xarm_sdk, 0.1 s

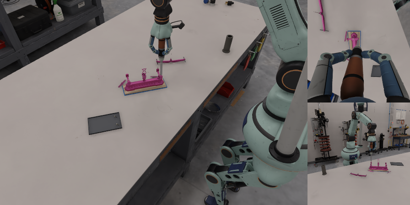R 502 53 230, 2 -3 -100, -37 93 -3, 22, tips 0 -25 145, 14 7 144, -14 6 144. Base. Camera -13 787 836, 42 -55 -73, -80 -60 -1
arm.set_servo_cartesian([501.6, 52.9, 230.3, -178.1, 0.4, -158.2])
arm.set_gripper_position(129)
arm.move_thumb(0.0, -25.0, 145.0)
arm.move_index(14.4, 6.6, 143.6)
arm.move_middle(-14.3, 6.3, 143.6)
base.move(0.0, 0.0, 0.0)

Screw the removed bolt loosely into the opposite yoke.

arm.set_servo_cartesian([501.6, 52.9, 225.8, -178.2, 0.3, -158.2])
arm.set_gripper_position(40)
arm.move_thumb(0.0, 5.0, 128.0)
arm.move_index(-8.7, -13.4, 123.7)
arm.move_middle(7.8, -13.6, 124.6)
